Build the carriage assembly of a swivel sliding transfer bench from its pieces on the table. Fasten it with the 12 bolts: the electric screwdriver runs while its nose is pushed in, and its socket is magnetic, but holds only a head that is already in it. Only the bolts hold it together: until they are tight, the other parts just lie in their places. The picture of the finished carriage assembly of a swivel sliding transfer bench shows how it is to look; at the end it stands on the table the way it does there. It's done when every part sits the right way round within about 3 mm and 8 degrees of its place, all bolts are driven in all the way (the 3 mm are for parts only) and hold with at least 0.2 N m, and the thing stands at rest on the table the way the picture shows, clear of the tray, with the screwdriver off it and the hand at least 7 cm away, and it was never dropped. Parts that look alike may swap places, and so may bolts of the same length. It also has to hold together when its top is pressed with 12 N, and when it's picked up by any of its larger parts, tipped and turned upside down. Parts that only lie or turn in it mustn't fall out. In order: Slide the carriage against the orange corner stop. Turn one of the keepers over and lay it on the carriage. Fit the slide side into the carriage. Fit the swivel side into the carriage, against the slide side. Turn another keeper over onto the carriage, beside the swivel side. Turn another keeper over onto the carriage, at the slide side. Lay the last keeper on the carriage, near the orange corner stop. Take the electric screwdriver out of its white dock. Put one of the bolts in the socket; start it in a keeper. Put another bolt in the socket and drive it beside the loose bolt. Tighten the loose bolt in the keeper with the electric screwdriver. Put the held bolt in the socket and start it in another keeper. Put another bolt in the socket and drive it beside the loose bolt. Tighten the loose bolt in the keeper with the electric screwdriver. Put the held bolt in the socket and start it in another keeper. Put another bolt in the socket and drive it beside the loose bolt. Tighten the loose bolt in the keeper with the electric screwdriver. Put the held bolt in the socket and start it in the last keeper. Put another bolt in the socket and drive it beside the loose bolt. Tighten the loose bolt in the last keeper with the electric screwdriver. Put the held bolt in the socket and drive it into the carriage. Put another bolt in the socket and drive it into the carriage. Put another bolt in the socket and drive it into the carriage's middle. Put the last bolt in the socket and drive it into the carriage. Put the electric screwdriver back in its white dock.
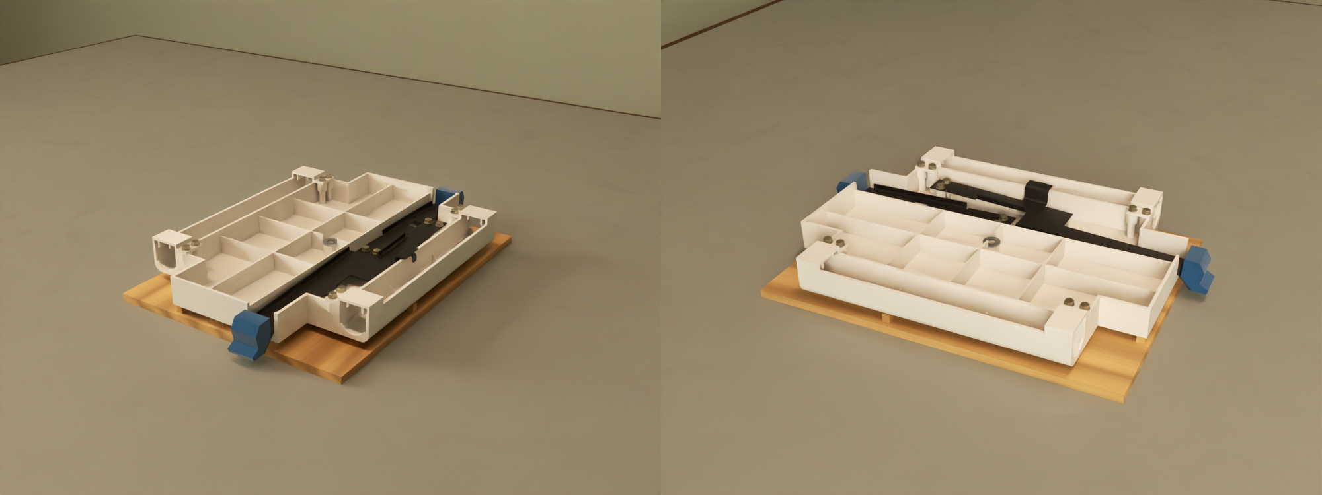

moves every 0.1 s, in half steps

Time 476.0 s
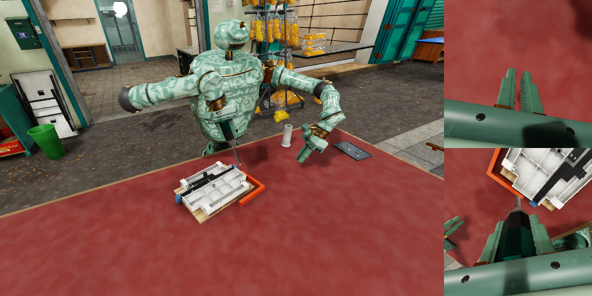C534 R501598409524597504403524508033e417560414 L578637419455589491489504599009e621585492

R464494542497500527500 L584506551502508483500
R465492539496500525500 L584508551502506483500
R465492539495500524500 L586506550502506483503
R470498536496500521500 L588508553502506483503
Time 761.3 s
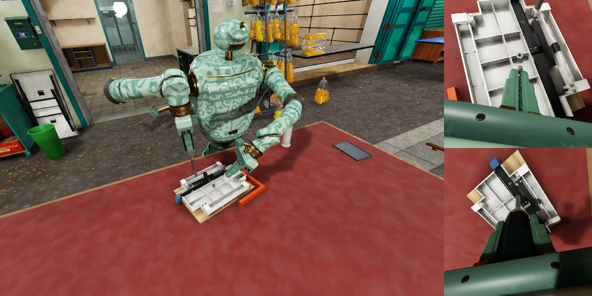C534 R469598392507600503472499596033e402555424 L499634394429569486480499598002e577589462

R596486502506500466500e527498482 L590488508503502494500
R607486501506500462500 L604496509502502492500
R609488502507500459500 L609502509502500492500
R608484503507500459500 L604502509502500492500
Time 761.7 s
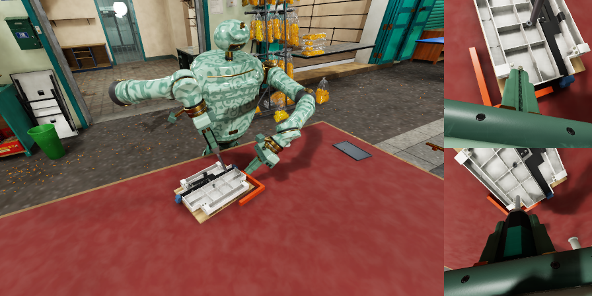C534 R489596393529595507472501596033e408556420 L517632395433573487480499598002e591585466

R603482503506500462500 L596500510502502492500
R591488505504500467500 L577498509502502492500
R573500506504502475500e523514487 L554500506
R547506505502502483500 L529502502501500497500
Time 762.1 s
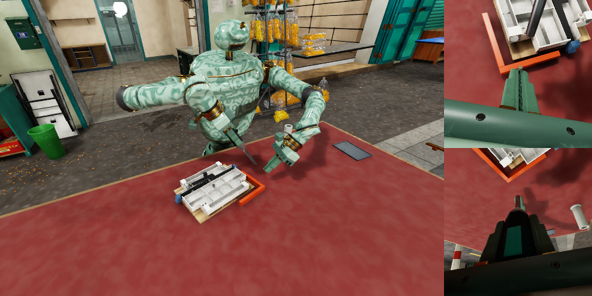C534 R512594393554584512473504596033e415559415 L537632397437576488480499598002e599584470

R523510503
R509508504 L501502502
hold
hold
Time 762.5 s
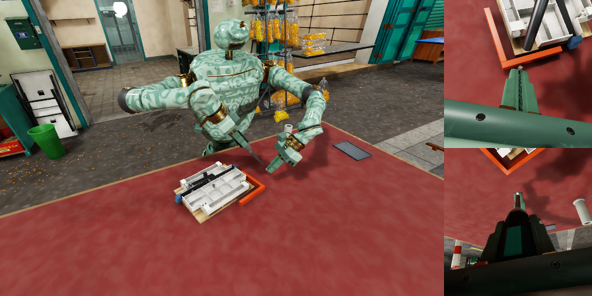C534 R516595394556582511474505596033e416560415 L539633397437577488480498598002e599584471

R498498501
hold
hold
hold
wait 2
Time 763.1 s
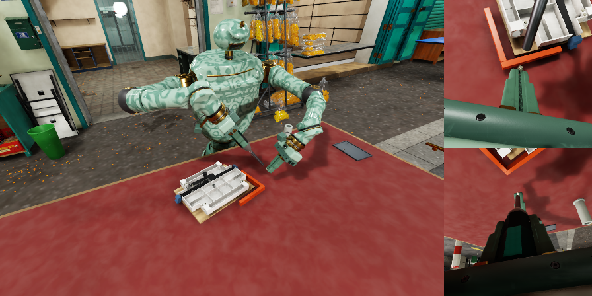C534 R516596394556582511474505596033e416561415 L539633397437577488480498598002e599584471

hold
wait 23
R502498503
R505502504
R507508505
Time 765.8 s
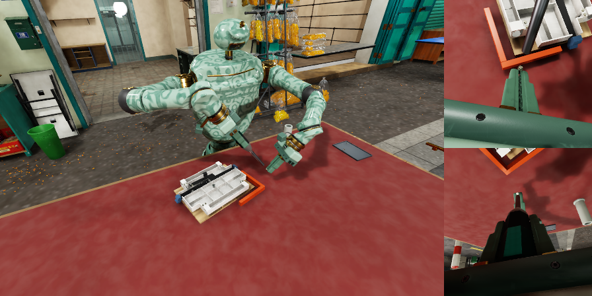C534 R516596394556582511474505596033e417561414 L539633397437577488480498598002e599584471

R507514505
R509516504
R509514504
R506512503
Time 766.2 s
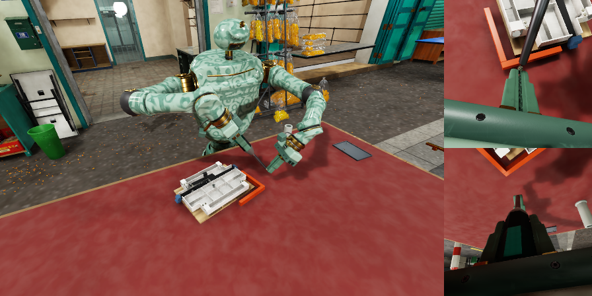C534 R518600395556582511474505596033e418562414 L539633397437577488480498598002e599584471

R504508502 L501496502
R504502502
hold
L498498501
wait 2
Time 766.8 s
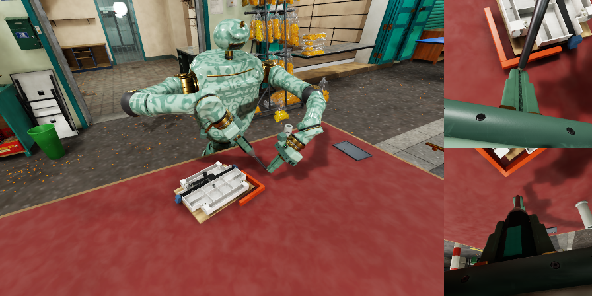C534 R519601395556582511474505596033e419563413 L539633397437577488480498598002e599584471

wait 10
R503496501
hold
R503496501
hold
R503498501
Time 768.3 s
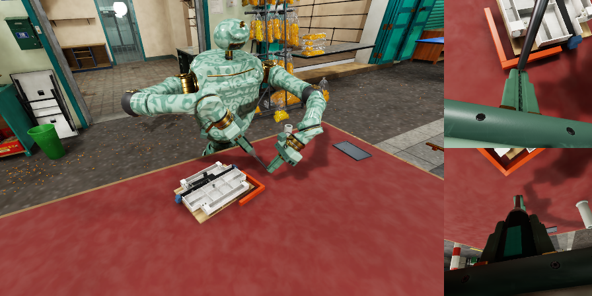C534 R520601394556582511474505596033e419563413 L539632397437577488480498598002e599584471

hold
hold
R500500500497496499500
R498500501494490497500
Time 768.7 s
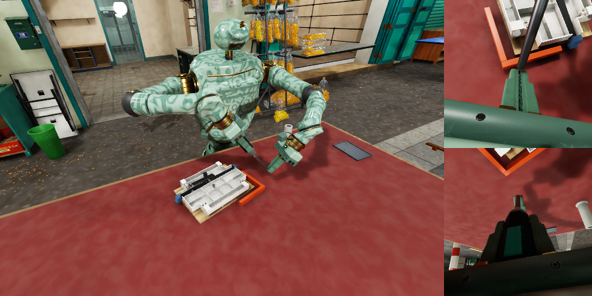C534 R520601394556582512472505596033e420563413 L539633397437577488480499598002e599584471

R499500503489484497500
R499498503483478498500
R502498503480472498500
R501498502479472496500
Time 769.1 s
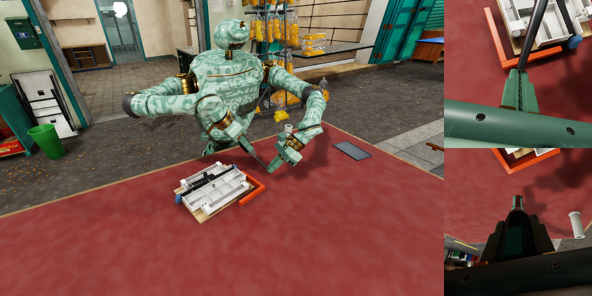C534 R520601395556582512457516589033e420564413 L539633397437577488480498598002e599584471

R501498502479472496500e499502498 L498496501500500500500
R500498500479472496500
R500498500479472496500
R500496500479472496500
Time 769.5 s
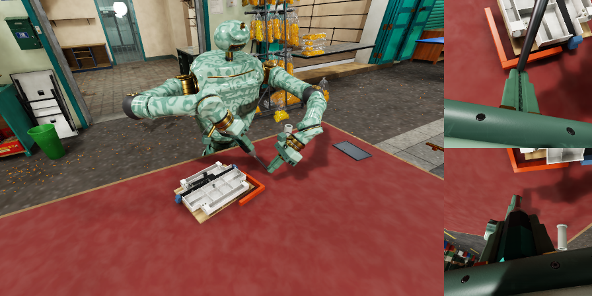C534 R519602395555582511442529576033e420566412 L539632397437577488480498598002e600584470

R499498503479472496500
R501498502480472498500 L499500503
R501498502480474498500
R501498502479472496500
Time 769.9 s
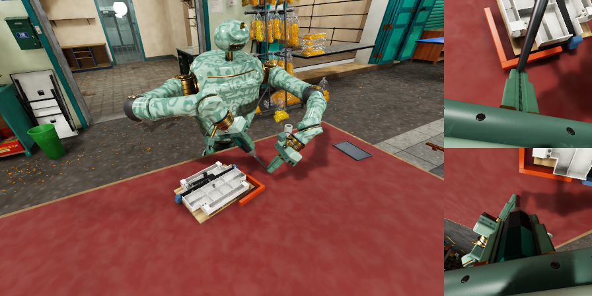C534 R519602395555583511426542553033e420567412 L539633397438577488480498598001e600584470

R498496501481472495500
R498498501479472496500
R501496502479472496500
R501498502479472496500
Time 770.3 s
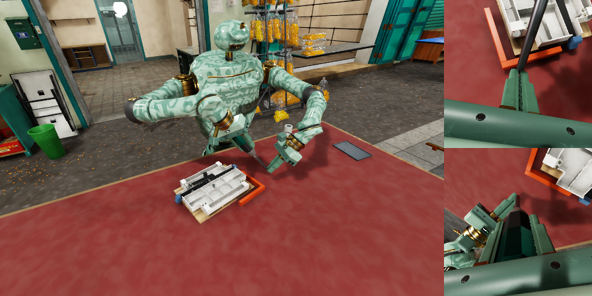C534 R519602395555583511419550529033e421569412 L539632397438577488480498598001e600584470

R500498500482474497500e500500500
R500498500486482496500
R501498502489490497500
R499496503495496499500
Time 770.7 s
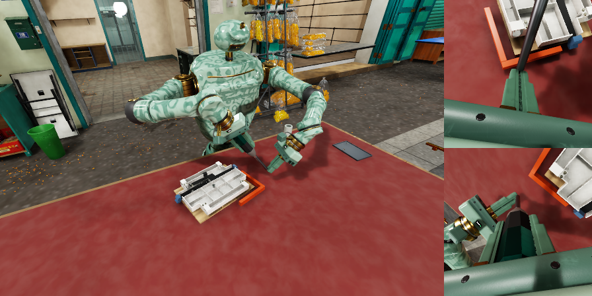C534 R518603395555583510417554511033e421570412 L539633397438577488480498598001e600584470

hold
R498496501
R497496502
hold
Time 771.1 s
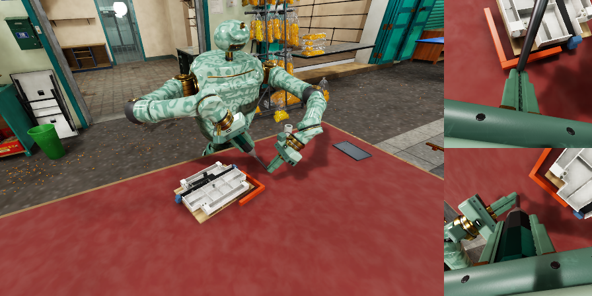C534 R518603395555583510417554510033e420570412 L539632397437577488480498598002e600584470

hold
hold
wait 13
L501500502500500500514
L501500502500500500508
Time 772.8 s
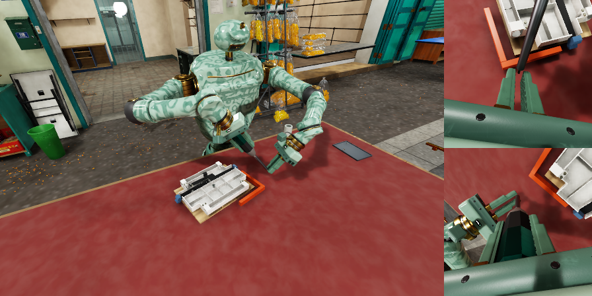C534 R518603395555583510417554510033e420570412 L539633397437577489480498598015e600584470

hold
L498498501
hold
R498494501 L501500502
R497490502 L504502502499502498500
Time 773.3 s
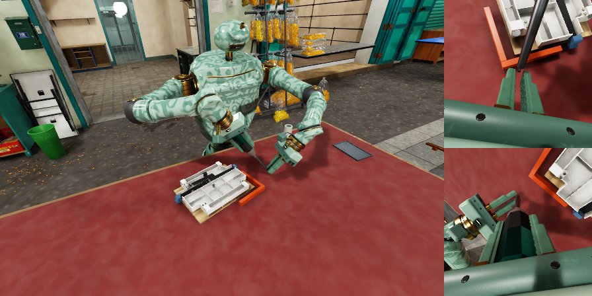C534 R518602395555583510417554510033e420570412 L539633397437577489480498598009e600584471

R489486502 L514504508494508497500
R481486499499500503500 L527508515490514494500
R472486500500500507500 L543508523482524489500
R463488500499500510500 L559508531475536484500
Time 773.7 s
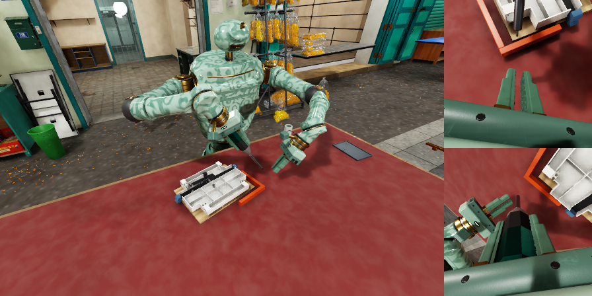C534 R513600394552585509415551510033e418568413 L547635401441580489495510599009e604585473

R453492502496500514500 L572508537471548482500
R445498501496500516500 L577508541470554480500
R442498503497498518500 L582506543469556479500e543496542
R440494504498500517500 L588506544469558479500
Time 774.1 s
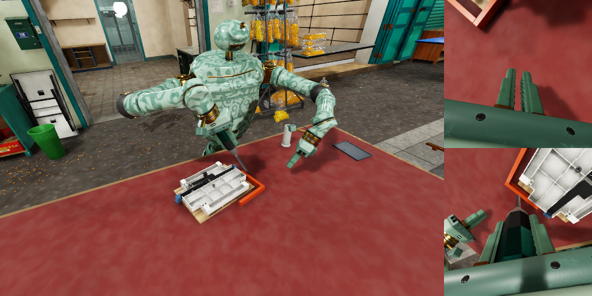C534 R501599394541591507409541508033e413565415 L565637410450586491537531588009e613586482

R440496504498500520500 L587504547472560479500
R440498504498500520500 L584506546475560480500
R440498500497500518500 L583504544476560479500
R443498498497498518500 L581502544477562481500
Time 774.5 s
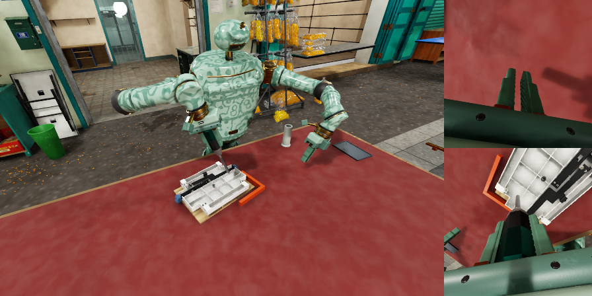C534 R487600394528596505404527508033e408563419 L584638419461592493576536554009e622586493

R442496499498498520500 L583504544480562481500
R442496499498500520500 L588506549482562480500
R441498502497500518500 L583506549484564479500
R441498502497500518500 L578506547485564481500
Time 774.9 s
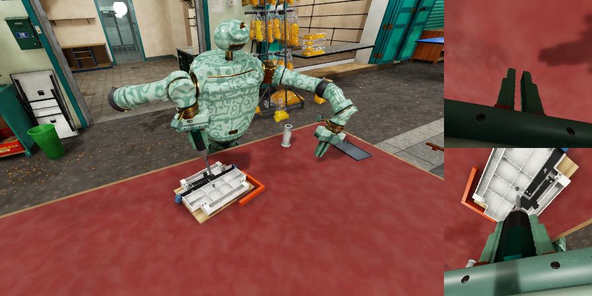C534 R474599394514599503401514507033e404561421 L603640430473596496596527506009e627587503

R443498501497500518500 L577506546487564482500
R445498501497500518500 L580504546490564483500
R454500504498500517500 L581506548492566482500
R464504505498500513500 L581504548492566482500
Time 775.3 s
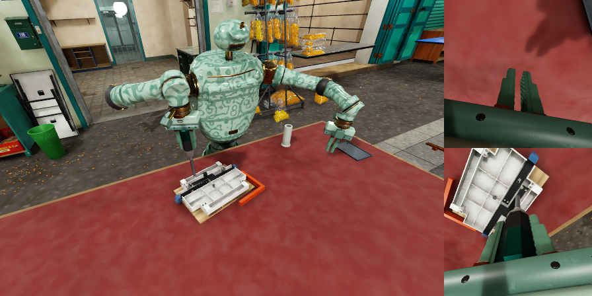C534 R463600394502600501400502507033e400560424 L620641440485599498589513457009e631587512

R474512503498500508500 L581504548494566482500
R485518502 L580502546495566484500
R493520500501500502500 L571504540498558485500
R497518502 L559506535499550487500
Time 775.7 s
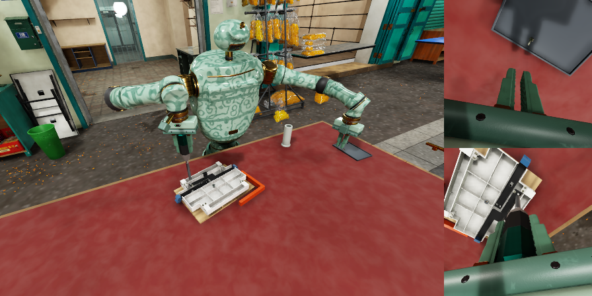C534 R460604394499600501400499507033e398562426 L637642449497600500560502420009e633588521

R497514502 L544506528499538491500
R499506503 L526502517501522495500
L514500508501510497500
R500498500 L504500502499504498500
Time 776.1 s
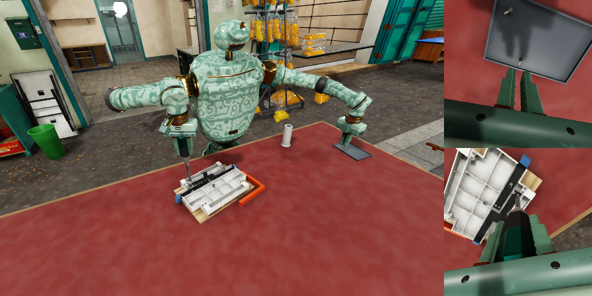C534 R460606394499600501400499507033e398563426 L643643452500600501547500412009e633588524

hold
hold
hold
hold
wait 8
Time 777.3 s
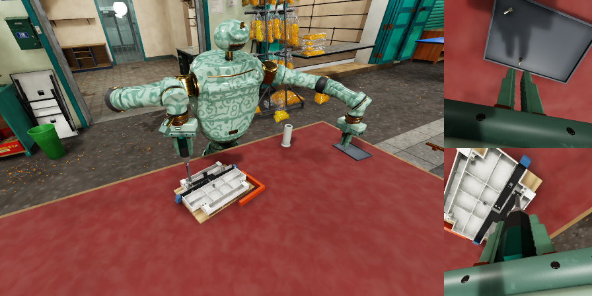C534 R460606394499600501400499507033e398563426 L643643452500600500547500412009e634588524

hold
hold
hold
hold
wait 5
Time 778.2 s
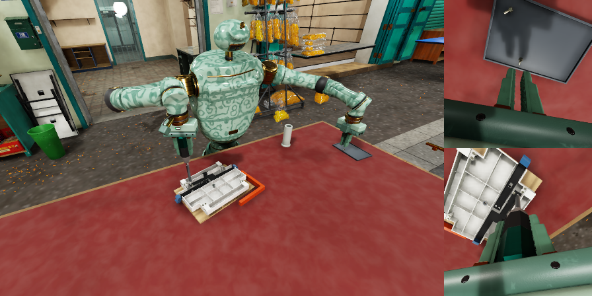C534 R460606394499600501400499507033e398563426 L643643452500600500547500412009e634588524

hold
hold
hold
hold
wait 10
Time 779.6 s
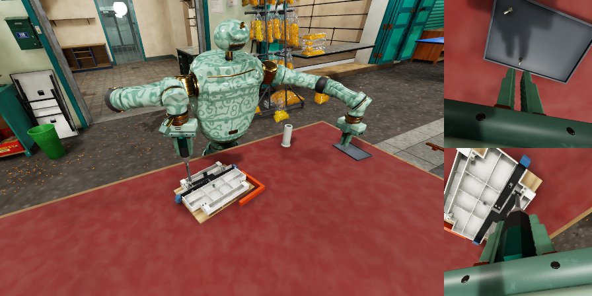C534 R460606394499600501400499507033e398563426 L643643452500600500547500412009e634588524

hold
hold
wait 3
R499498503 L504502502
R499500503 L506510503500502500500
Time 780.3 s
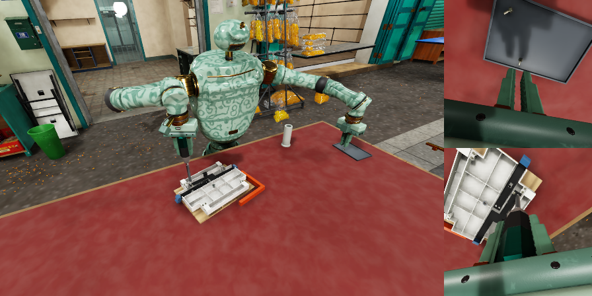C534 R460606394499600501400499507033e398563426 L643643452500600500547500412009e634588524

R500502500 L508518507500506500500
R500504500 L512526509502508499500
R499504503 L514526508502506499500
R499504503 L510522506500504500500
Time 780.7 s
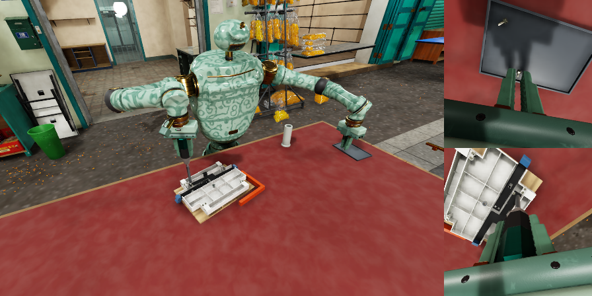C534 R460608394499600501400499507033e398564426 L646648454501600501543501410009e633590525

R498502501 L504516502
R498500501 L501508502
L500502500
R501498502
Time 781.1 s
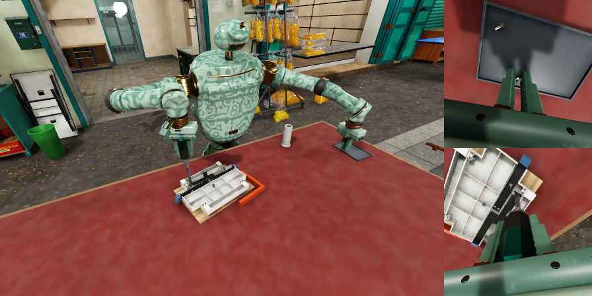C534 R460609394499600500400499507033e397564426 L646651454501600501542501409009e633591525

hold
hold
hold
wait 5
R500498500 L501502502500500500503
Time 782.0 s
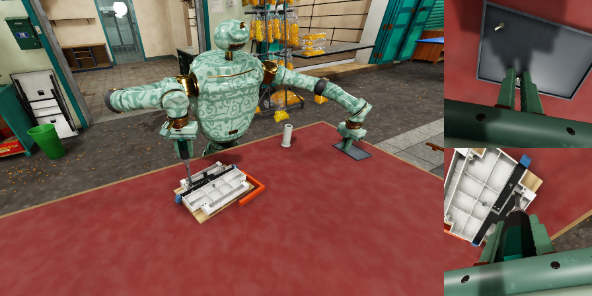C534 R460609394499600500400499507033e398564426 L646650454501600501542501409011e633591525

L501502502500500500503
R502500499 L500502500500500500495
hold
R499498503
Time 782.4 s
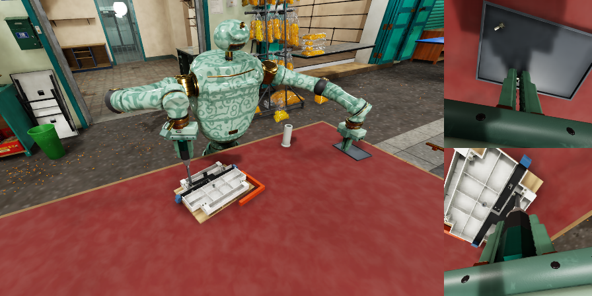C534 R460609394499600501400499507033e398564426 L646651454501600501542501409007e633591525

R498500504
L499502503500500500497
R498498501
R499498498
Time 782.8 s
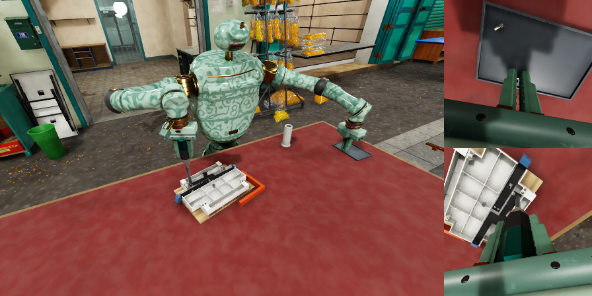C534 R460609394499600500400499507033e397565426 L646651454501600501542500409006e633591525

R501500497
hold
R503500498
R504500500
